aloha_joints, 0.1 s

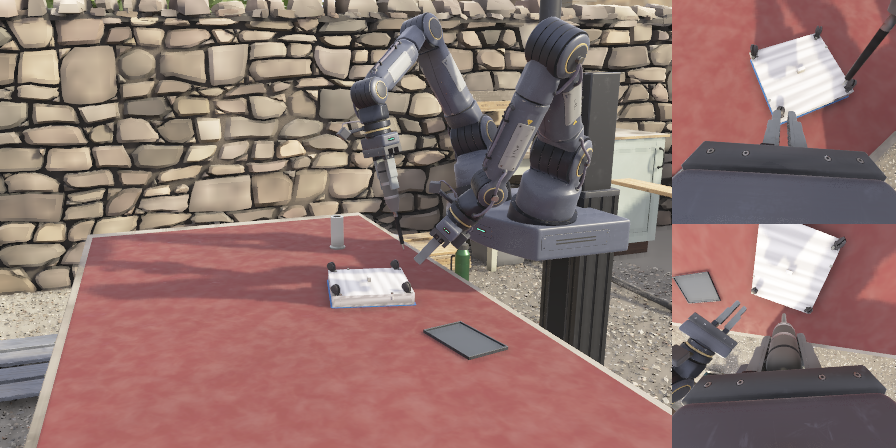R joints -33 40 -4 89 -2 65 24, 418 33 259, -17 16 -97, 14 -97 -18, 36. L joints 32 34 12 137 -35 -20 148, 396 177 114, 51 -42 -76, -64 -77 -1, 9. Torso joints 545. Base. Camera 980 1454 531, -28 -93 -24, -96 29 -2
[0.550, 0.597, 0.215, 2.398, -0.619, -0.356, 2.585, 0.09, -0.579, 0.694, -0.064, 1.556, -0.036, 1.138, 0.417, 0.33, 0.545, 0.000, 0.000, 0.000]

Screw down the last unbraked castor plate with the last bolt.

[0.549, 0.597, 0.215, 2.398, -0.618, -0.356, 2.585, 0.09, -0.677, 0.609, -0.102, 1.725, -0.158, 1.031, 0.467, 0.00, 0.546, 0.000, 0.000, 0.000]
